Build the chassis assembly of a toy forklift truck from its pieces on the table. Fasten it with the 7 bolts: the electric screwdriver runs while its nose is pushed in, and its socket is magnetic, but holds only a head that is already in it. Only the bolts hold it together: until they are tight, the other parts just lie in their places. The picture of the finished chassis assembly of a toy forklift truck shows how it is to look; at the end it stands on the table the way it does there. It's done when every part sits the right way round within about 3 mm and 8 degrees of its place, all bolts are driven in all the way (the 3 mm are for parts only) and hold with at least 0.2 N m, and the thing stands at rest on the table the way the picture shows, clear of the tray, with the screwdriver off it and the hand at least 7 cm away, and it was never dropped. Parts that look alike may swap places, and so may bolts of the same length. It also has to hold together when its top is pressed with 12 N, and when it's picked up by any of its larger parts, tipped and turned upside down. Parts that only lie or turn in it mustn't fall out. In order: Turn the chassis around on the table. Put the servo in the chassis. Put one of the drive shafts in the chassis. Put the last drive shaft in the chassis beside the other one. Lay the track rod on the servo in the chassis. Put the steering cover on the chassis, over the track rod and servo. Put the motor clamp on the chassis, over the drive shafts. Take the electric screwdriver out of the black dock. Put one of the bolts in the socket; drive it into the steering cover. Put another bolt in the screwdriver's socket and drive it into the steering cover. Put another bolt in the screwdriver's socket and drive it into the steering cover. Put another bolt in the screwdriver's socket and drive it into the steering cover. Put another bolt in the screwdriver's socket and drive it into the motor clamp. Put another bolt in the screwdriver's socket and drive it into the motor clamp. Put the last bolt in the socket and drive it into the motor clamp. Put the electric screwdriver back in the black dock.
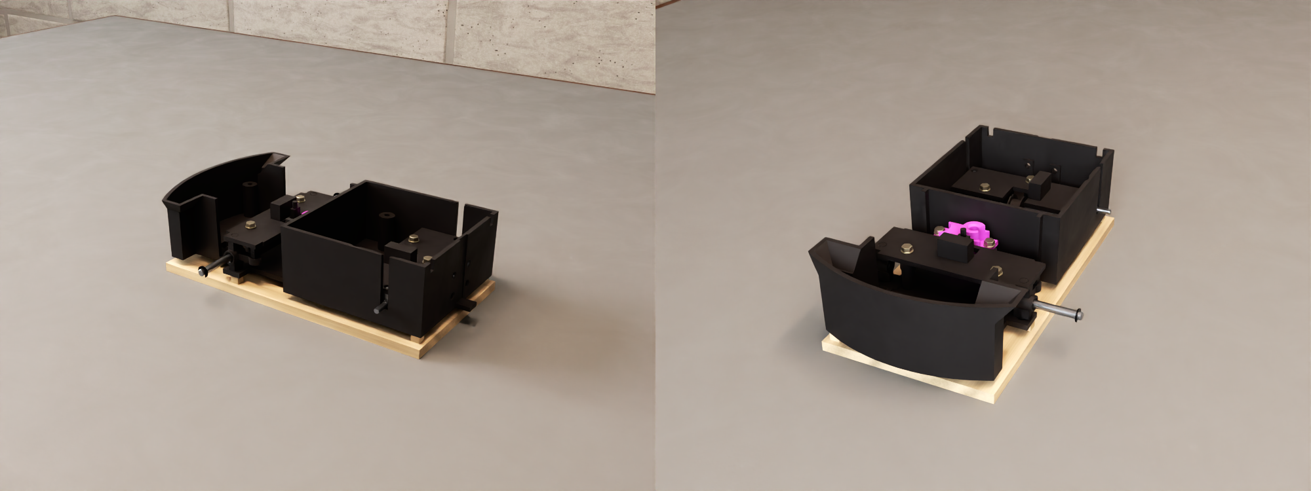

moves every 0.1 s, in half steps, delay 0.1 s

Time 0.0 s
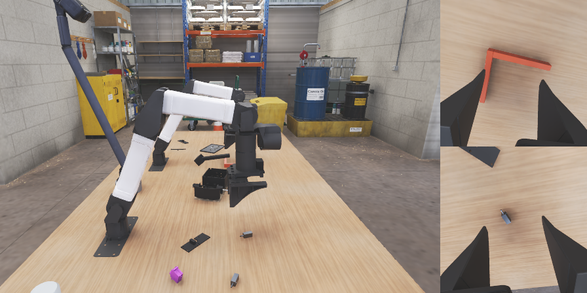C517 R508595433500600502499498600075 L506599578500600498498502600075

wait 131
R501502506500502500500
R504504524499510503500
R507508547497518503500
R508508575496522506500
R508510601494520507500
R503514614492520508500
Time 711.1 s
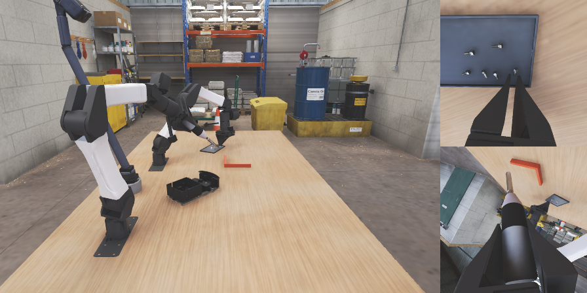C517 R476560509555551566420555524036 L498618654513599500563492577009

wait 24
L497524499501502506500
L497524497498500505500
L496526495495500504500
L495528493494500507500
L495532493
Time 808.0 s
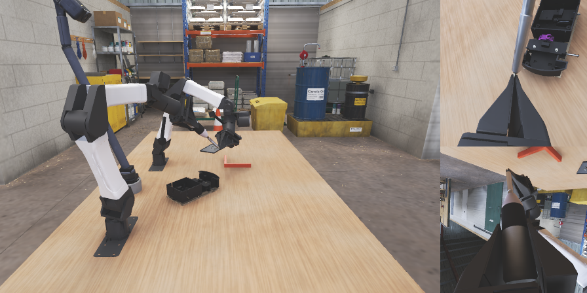C517 R477559509568544558430518569036 L497582523497557418432559543002

R518454501553544517500
R517454499553544517500
R517456499553544517500
R517456499553544517500
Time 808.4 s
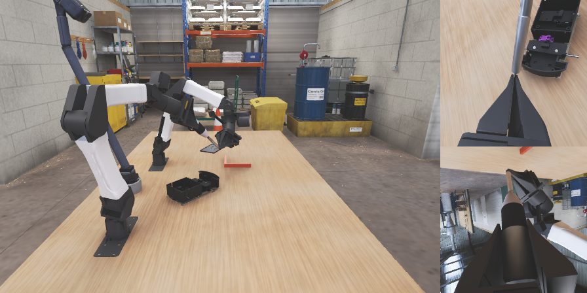C517 R478559508572543554440502580036 L497582523497557418432559543001

R517456499553544517500
R517456499553542517500
R517456499552542515500
R517456499549540514500
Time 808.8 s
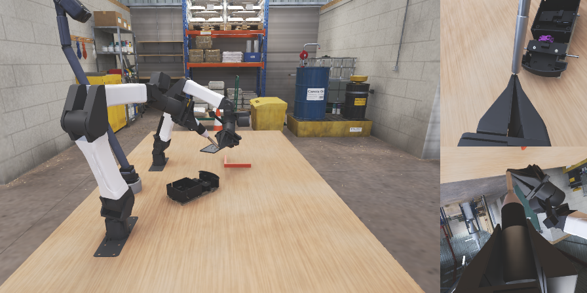C517 R478559508577543548456482588036 L497582523497557418432559543002

R515456500546536511500
R515456500540530507500
hold
R514456503528518499500
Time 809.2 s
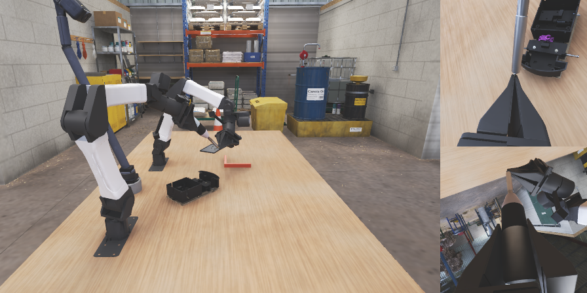C517 R478559508579544544467470590036 L497582523497557418432559543001

hold
hold
hold
hold
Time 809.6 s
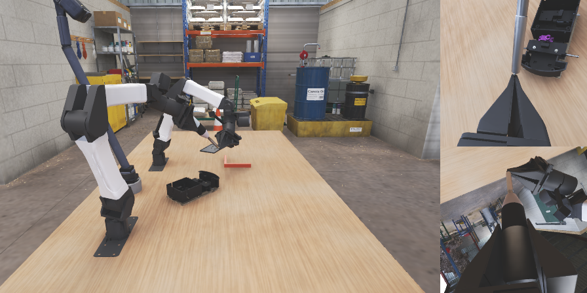C517 R478559507579544543470467590036 L497582523497557418432559543001

hold
hold
hold
hold
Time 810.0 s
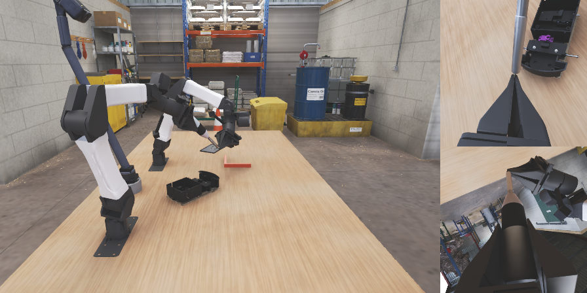C517 R478559507579544543470467590036 L497582523497557418432559543001

hold
hold
hold
hold
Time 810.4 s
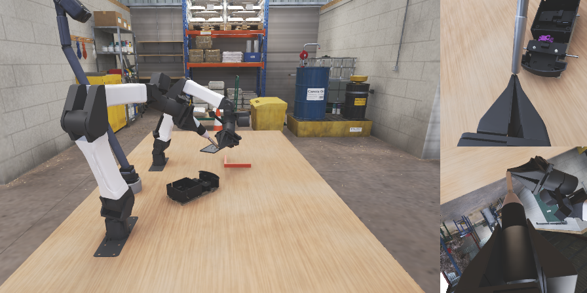C517 R478559507579544543470467590036 L497582523497557418432559543001

hold
hold
hold
hold
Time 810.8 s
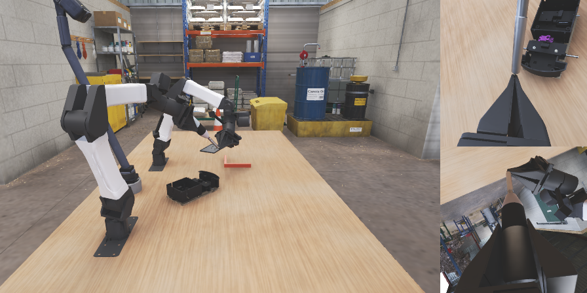C517 R478559507579544542470467590036 L497582523497557418431559543001

R513452505518506490500 L490484491
R513442510519504488500 L496490495497502499500
R514436512520502485500 L499494498499500498514
R514434512522500484500 L501494497499500498511
R514434512
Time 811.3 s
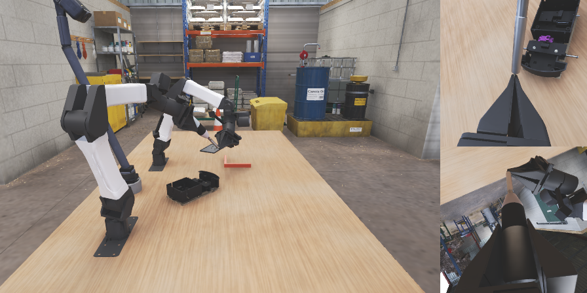C517 R478559507579544543470467590036 L497582523497557418432559543014

hold
L499494498
hold
L499494503500502500500
L496494510499504503500
L497492523498504505500
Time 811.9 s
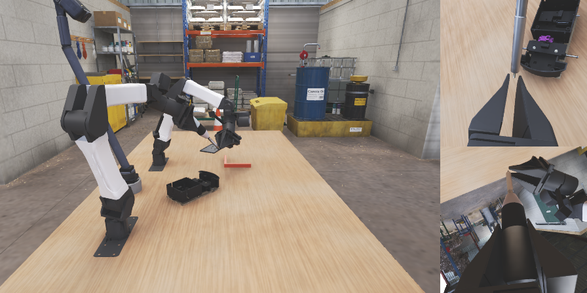C517 R478559507579544543469468590036 L497582523497557418431559543012

L509486535497502503500
L520486542496498502500
L520490533
L510496519
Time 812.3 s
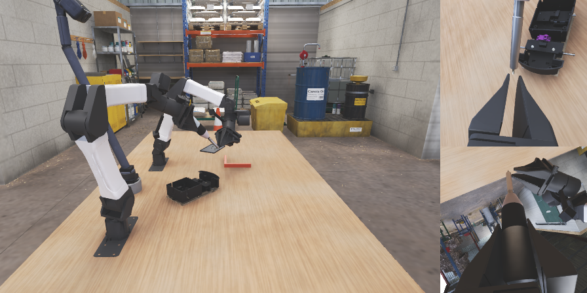C517 R478559507579544543469468590036 L498581527497557418432559544012

hold
hold
hold
hold
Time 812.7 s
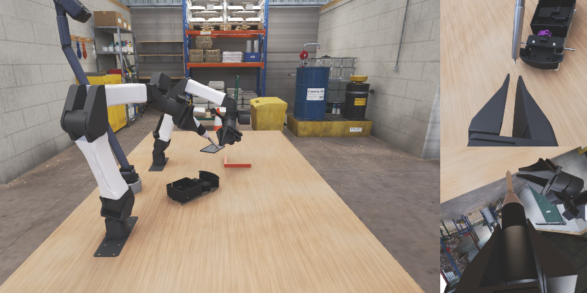C517 R478559507579544543469468590036 L499581529498558418432559543012

hold
hold
hold
hold
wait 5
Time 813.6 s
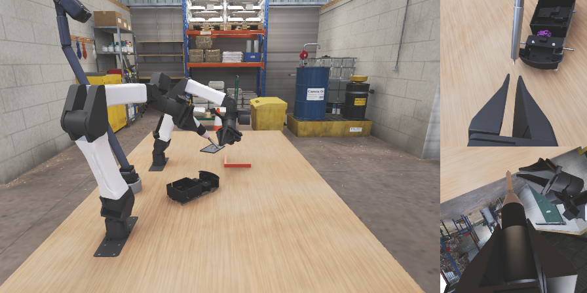C517 R478559507579544543469468590036 L499581529498558418432559543012

hold
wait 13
R502434510519498488500
R486434504513490490500
R483440496504484494500
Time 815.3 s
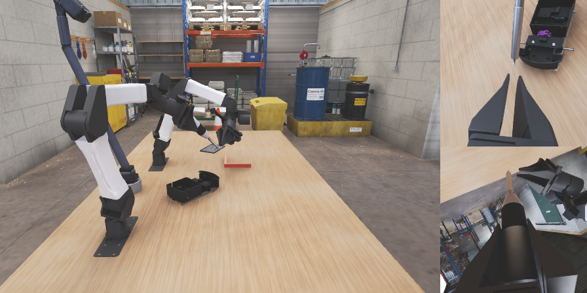C517 R478559507579544543469468590036 L499581529498558418432559543012

R488452488494480496500
R496458484487474499500
R504466483481472502500
R511476480477470503500
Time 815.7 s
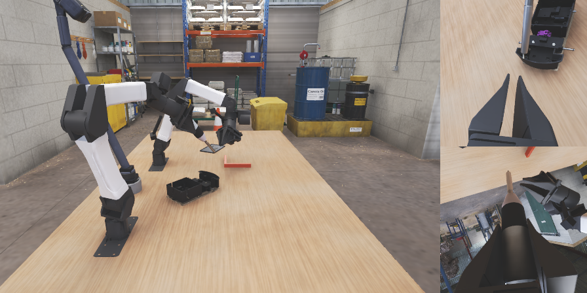C517 R476561505574551544463477590036 L499581530498558418432559543012

R511484480476466504500
R506494482473462507500 L506512493501510493500
R501500482472458510500 L509532485512522473497
R498496479474456511500 L507550466518538455505
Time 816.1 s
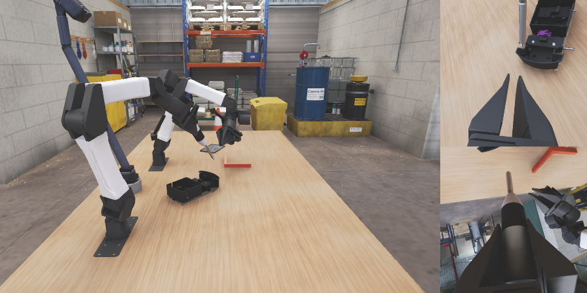C517 R477564499564564543451490587036 L499581529497558418434560545012

R495492478477454512500 L501562445523552442500
R490490476481454512500 L497570425525562435497
R488488477482452514500 L497572416524568429500
R488486477487454514500 L500572418522570428500
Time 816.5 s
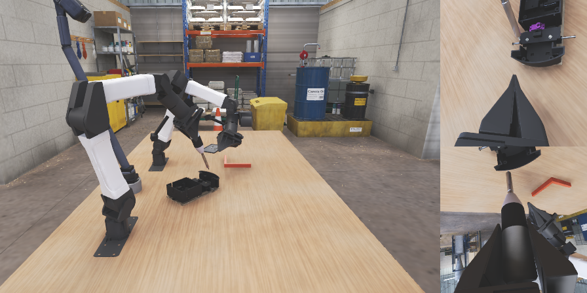C517 R477567494551575543440496580036 L496587521492564424458567561000

R491482478491458515500 L501570421519570427500
R495478483496466510500 L501568421516568430500
R501474491501474506500 L495562415514564435500
R503472501503480503500 L494554420511556445500
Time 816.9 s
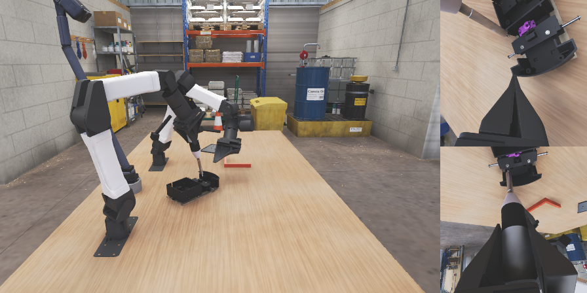C517 R475569489537583542429496570036 L492594508488572432500569573000

L494546431509546455500
L504534453506532467500
L515526474
L521520487
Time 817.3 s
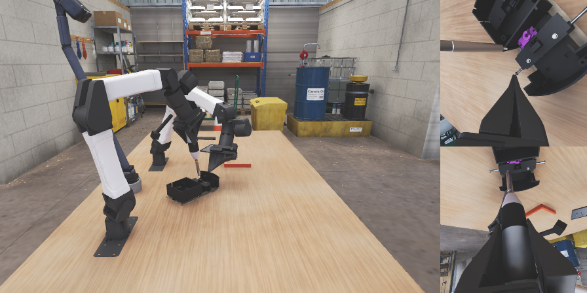C517 R474569488532585542425495566036 L487599498485576437529564571000

hold
hold
hold
hold
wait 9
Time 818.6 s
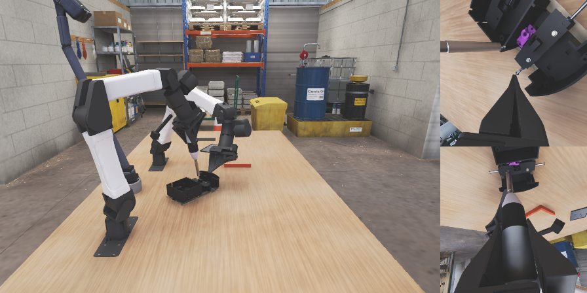C517 R474569488532585542425495566036 L488599497486577437532563571000

hold
hold
hold
hold
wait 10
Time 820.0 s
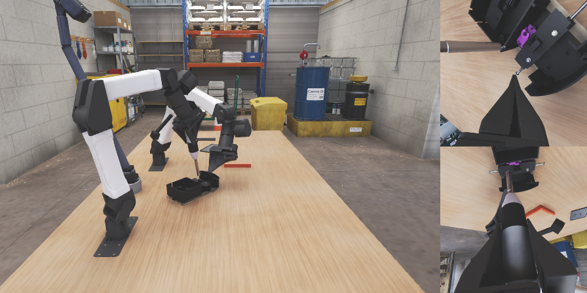C517 R474569488532585542425495566036 L488599497486577437532563571000

hold
hold
hold
hold
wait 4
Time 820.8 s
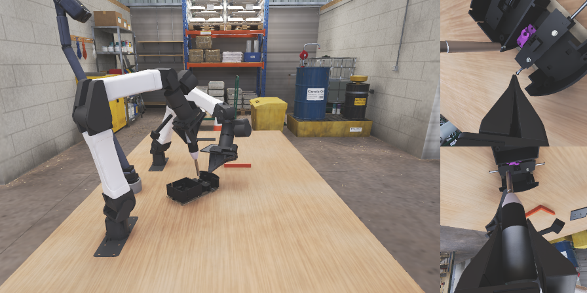C517 R474569488532585542425495566036 L488599497486577437532563571000

hold
hold
hold
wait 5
R515470520515496489500 L516518496499502494500
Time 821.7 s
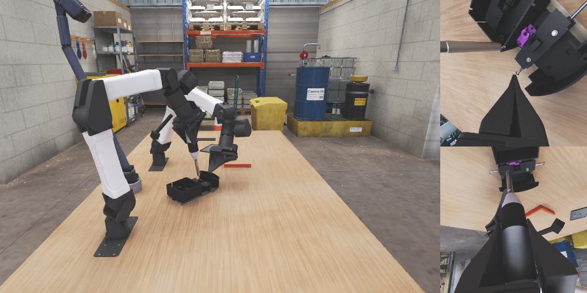C517 R474569488532585542425495566036 L488599497486577437532563571000

R517468525522496484500 L514526498495502498500
R519472529523496484500 L513536501494500501500
R522482527 L513544505
R522490526 L511552511496500506500
R518492523 L509550511496500506500
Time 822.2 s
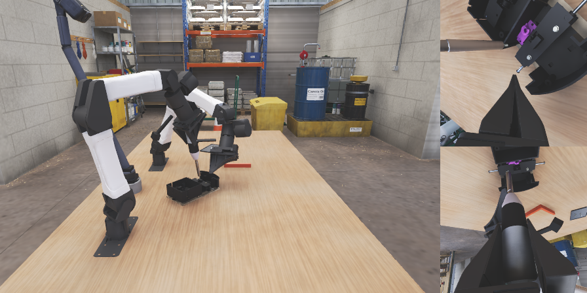C517 R474571488532584543425495566036 L489601498488576436532564570000

R519490520 L507552512500500504500
R519486518519496483500 L503558516504500505500
R520478517 L502564521510500504500
R521472519 L502574525517500504500
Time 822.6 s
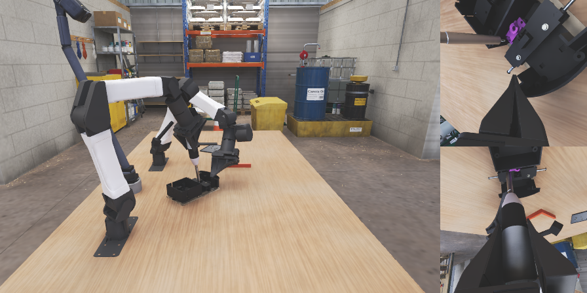C517 R474576488531585543425495566036 L490605499487576436531564570000

L503586532521500504500
L503596538525500502500
R519462518 L501598539527500502500
L501596539527500502500
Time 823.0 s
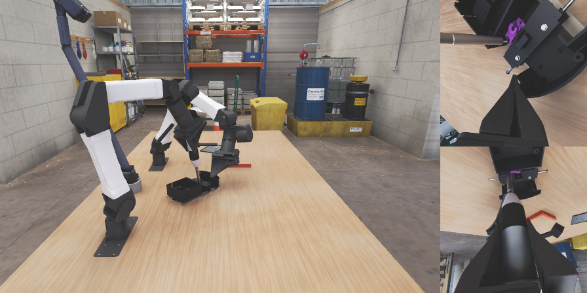C517 R474576488532585543424495565036 L490606500487576436530564570000

hold
hold
hold
hold
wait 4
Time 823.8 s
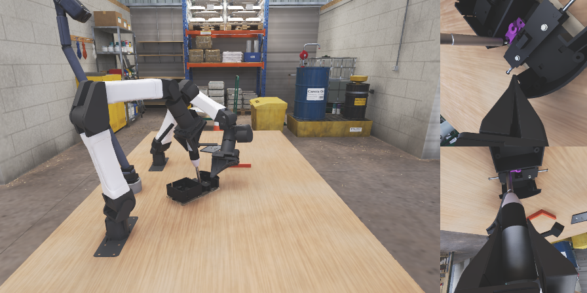C517 R474576488532584543424495565036 L490606500487576436530564570000

hold
hold
hold
hold
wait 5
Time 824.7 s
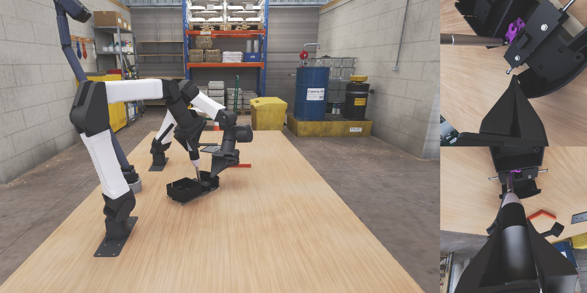C517 R474576488532584543424495565036 L490606500487576436530564570000

hold
hold
hold
hold
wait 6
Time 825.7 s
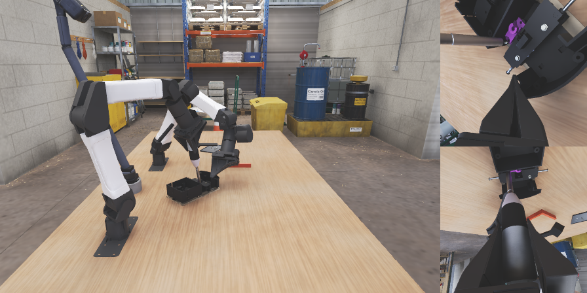C517 R474576488532584543424495565036 L490606500487576436530564570000

hold
hold
hold
hold
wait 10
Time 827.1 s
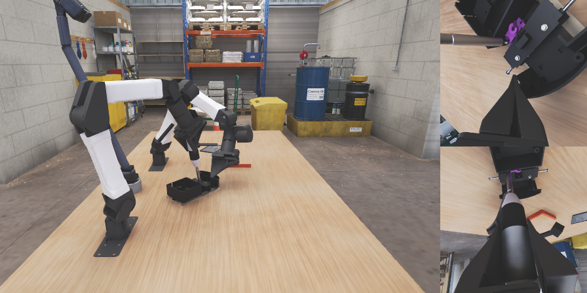C517 R474576488532584543425495565036 L490606500486576436530565570000

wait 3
R517464519519498488500
R516466517515502489500
R516466517516504491500
R514466518
R515466520516506491500
hold
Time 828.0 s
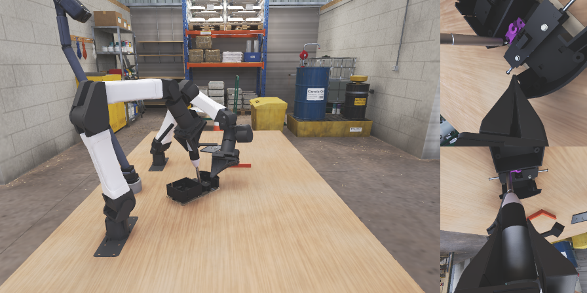C517 R474576488532584543425495566036 L490606500486576436530565570000

hold
R514466518515502489500
R516466517512500488500
hold
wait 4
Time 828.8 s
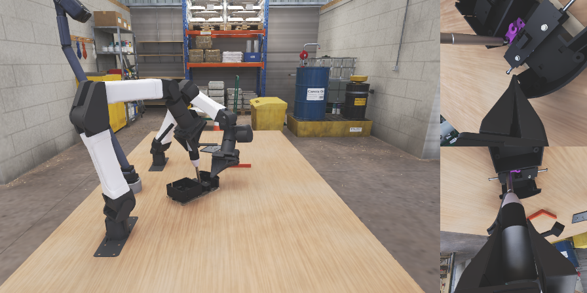C517 R474576488532584543425495566036 L490606500486576436530565570000

hold
hold
hold
hold
hold
hold
hold
R516466517
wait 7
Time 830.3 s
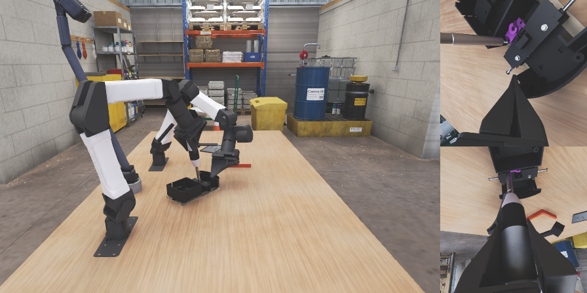C517 R474576488532584543425495566036 L490606500486576436530565570000

hold
hold
hold
hold
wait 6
